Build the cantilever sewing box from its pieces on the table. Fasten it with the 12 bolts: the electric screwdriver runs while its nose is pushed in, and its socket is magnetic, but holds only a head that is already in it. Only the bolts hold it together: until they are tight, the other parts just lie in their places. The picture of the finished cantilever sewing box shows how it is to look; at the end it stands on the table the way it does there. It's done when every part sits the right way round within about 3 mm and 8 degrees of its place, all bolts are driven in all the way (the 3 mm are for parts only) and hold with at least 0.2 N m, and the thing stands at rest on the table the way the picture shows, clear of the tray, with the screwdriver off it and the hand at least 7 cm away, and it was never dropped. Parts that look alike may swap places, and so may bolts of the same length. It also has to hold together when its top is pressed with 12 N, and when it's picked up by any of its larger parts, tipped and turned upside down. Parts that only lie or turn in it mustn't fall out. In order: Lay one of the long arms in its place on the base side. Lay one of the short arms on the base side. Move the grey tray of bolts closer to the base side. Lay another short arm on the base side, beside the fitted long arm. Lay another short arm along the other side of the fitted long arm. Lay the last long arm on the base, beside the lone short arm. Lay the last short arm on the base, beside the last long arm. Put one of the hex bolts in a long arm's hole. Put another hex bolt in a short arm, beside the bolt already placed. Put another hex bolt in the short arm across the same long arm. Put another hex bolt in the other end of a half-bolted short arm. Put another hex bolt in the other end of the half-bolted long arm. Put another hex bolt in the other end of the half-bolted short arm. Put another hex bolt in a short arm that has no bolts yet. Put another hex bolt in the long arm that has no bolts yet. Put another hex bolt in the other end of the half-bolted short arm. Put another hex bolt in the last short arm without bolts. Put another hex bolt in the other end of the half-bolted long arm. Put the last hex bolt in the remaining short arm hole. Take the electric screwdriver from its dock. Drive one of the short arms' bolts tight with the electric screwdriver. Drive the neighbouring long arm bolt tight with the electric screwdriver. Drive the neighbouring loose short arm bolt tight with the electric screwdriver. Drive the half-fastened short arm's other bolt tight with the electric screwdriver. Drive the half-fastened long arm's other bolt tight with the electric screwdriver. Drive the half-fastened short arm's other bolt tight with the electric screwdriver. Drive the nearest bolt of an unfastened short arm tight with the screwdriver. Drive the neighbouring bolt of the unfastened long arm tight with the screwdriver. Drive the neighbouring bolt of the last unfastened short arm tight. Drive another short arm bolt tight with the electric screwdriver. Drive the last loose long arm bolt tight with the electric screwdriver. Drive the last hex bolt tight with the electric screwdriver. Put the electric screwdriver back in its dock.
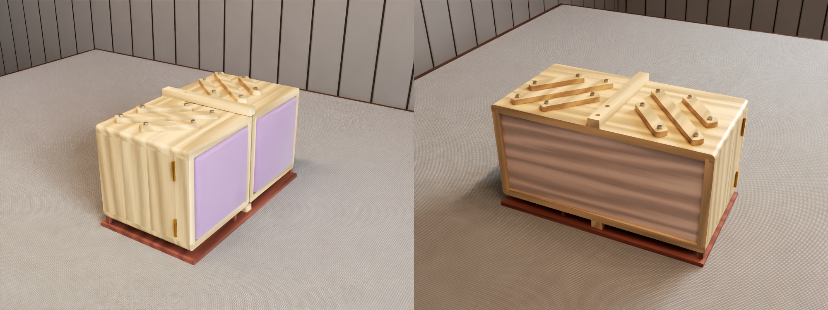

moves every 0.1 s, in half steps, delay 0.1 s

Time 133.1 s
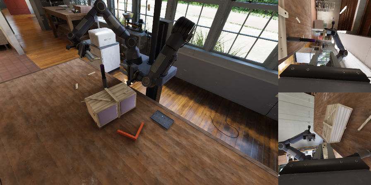C541 R424608451571540443458590511016e424541535 L475607431422500563501400501036e557541416

R605502453489504467500 L501498502
R602502453491502468500
R596500455491502468500
R593500461492502470500
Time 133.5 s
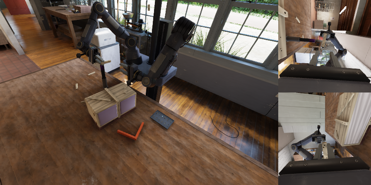C541 R445608441577518438481598505016e421544531 L475607431422500563501400501036e557541416

R574502469493502477500
R552502481494502484500
R527500492
R510500499500500497500
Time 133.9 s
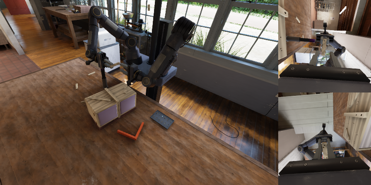C541 R462608434578500437499600500016e416551525 L475607431422500563500400501036e557541416

hold
R501500502
hold
hold
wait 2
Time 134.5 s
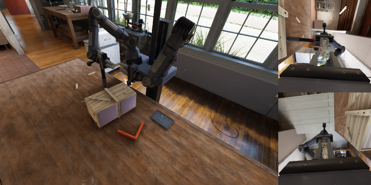C541 R462608434578500437500600501016e416551525 L475607431422500563501400501036e557541416

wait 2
L500500503
L489502512
L476502521
L465502530
L464502532e470504500
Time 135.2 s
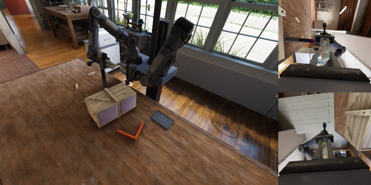C541 R462608434578500437500600501016e416551525 L470608435422500563501400500036e554542416

L471500525
L483500517500500500500
L491500511
L494498505
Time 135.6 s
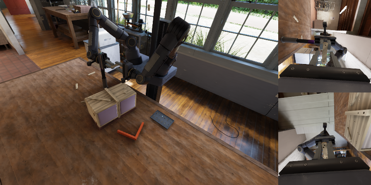C541 R462608434578500437500600501016e416551525 L466608438422500563501400500036e551542416

hold
L500498503
L501498502500500500464
hold
hold
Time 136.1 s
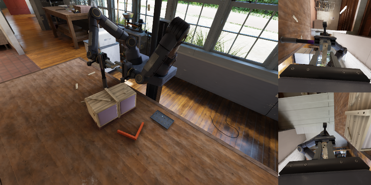C541 R462608434578500437500600501016e416551525 L465608439422500563501400500036e551542416

hold
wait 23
R501498502498500501519
hold
hold
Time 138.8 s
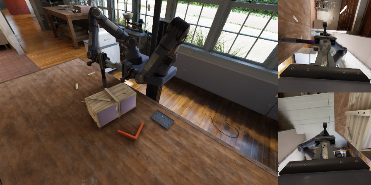C541 R462608434578500437500600500016e416551525 L465608439422500563501400501015e551542416

R501500502500500500500
hold
hold
hold
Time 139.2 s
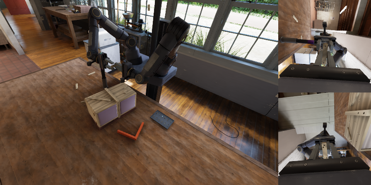C541 R462608434578500437500600500035e416551525 L465608439422500563501400500015e551542416

R492498509
R479498521501500502500
R464486532504500505500
R459468536505500509504
R467444529510500515500 L501500502
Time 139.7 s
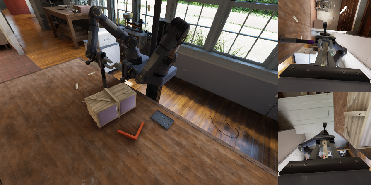C541 R458607437578502437499600502035e417549528 L465608439422500563500400500015e551542416

R482420519516500518500 L500502497497500500500
R483418526518498521500 L495506488489500496500
R470432545520498525497 L491512478481500493500
R455456567521500527500 L485516468469502490500
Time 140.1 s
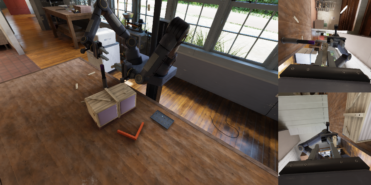C541 R452593442576518438486598512039e430536537 L464609437422502563500400503015e550542416

R444472581521500527500 L480520456460504488500
R438486590521500524500 L476524449454504484500
R435494592520500523500 L475528445451506484500
R435504592520500523500 L477528443451508484500
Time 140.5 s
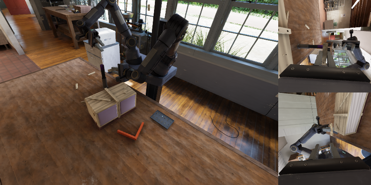C541 R439586460570544443467590528036e445527549 L460614427426529560490406533015e547539420

R432512592520498525500 L477530443453512483500
R433526591520498525500 L477530443453514480500
R436542588521498527500 L480528443453514480500
R441562584524498527500 L480526441453516480500
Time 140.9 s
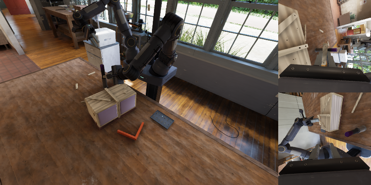C541 R427589476562560449453580538036e448526552 L455619417435554554484421560015e542538422

R445576577525500529500 L480526441456518480500
R455588564522500528500 L478526442457520479500
R463598554522498528500 L480524441459522478500
R469604543522498526500 L481524439460524476500
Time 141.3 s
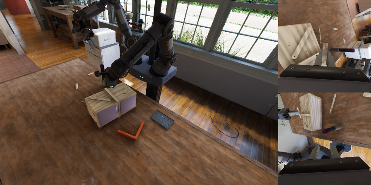C541 R415604492548578461440562550036e449526552 L450625404451577540484447583015e531540425

R477606534522500526500 L483524441462524475500e427534517
R481606527520500525500 L482524444463524474500
R483606526518500524500 L484522445462526472500
R483606526518500524500 L485522444466526471500
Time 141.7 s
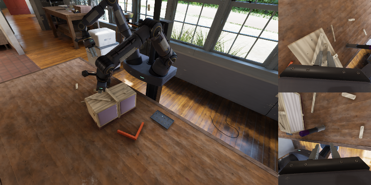C541 R409626500533591474430542558036e444528550 L446630392472593523493474596015e517547427

R484608525518500524500 L484522445471526473500
R484610525518500524500 L487522452476522476500
R486606523518500524500 L491522465481518482500
R487604522518500524500 L496520477487512488500
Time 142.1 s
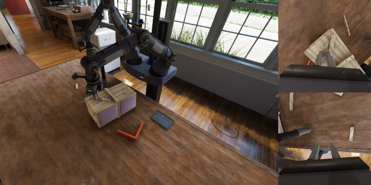C541 R405652505516598488424520562036e432534543 L442635380495600504509496600015e502561428

R487598519517500522500 L499518490
R489578515513500518500 L503512497
R492554509509500513500
R497528505507502508500
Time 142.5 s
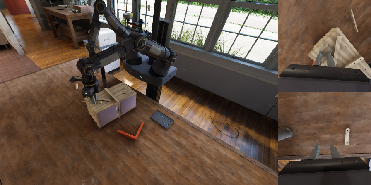C541 R402671509503600499422503563036e424541531 L442639378499600500512500599015e500564428

R500510503
hold
hold
hold
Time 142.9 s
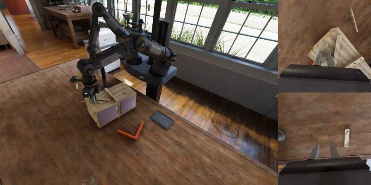C541 R401673509501600501423500564036e423542529 L442639378499600500512500599015e500564428

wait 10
L507502505
L513508515500498503500
L516510518
R503498500 L515510514
L509512508501500502500
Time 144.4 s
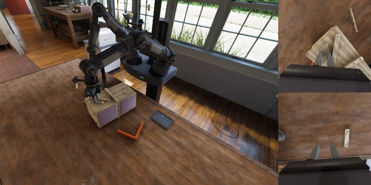C541 R401673509501600501423500564036e423542529 L443640380498600500511500599015e502560430

L505510503
L503506500
L500502497
L499502498
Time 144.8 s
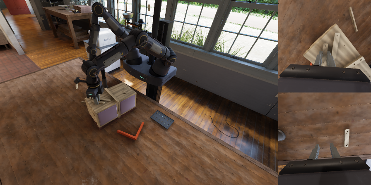C541 R401673509501600501423500564036e423542529 L444642381497600501511500599015e502560429

L498500501
L501500504
L505502503
L508502501
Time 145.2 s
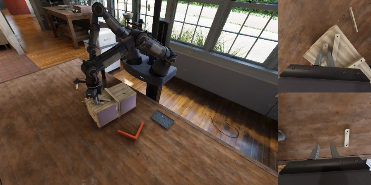C541 R401673509501600501423500564036e423542529 L443643381497600501511500599015e502560429

L510500499
L513500499
hold
hold
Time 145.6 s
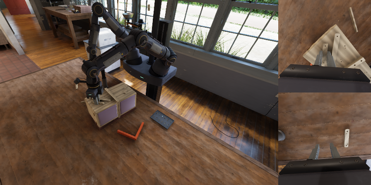C541 R401673509501600501423500564036e423542529 L444643381496600501511500599015e502559429

hold
hold
hold
hold
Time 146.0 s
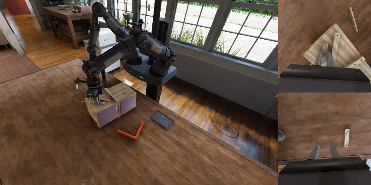C541 R401673509501600501423500564036e423542529 L444643381496600501511500599015e503559429

hold
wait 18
L500502500
L497502500
hold
